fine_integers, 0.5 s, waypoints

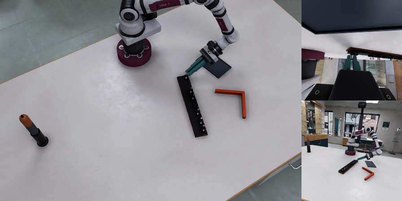R 256 152 39, 0 -87 -49, 100 -1 3, 6. Camera 888 -409 1184, -44 25 -86, 50 86 -1
25621,15205,3873,15908,15524,-9030,623

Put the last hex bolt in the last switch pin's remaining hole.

25628,15203,3439,15911,15529,-9026,590
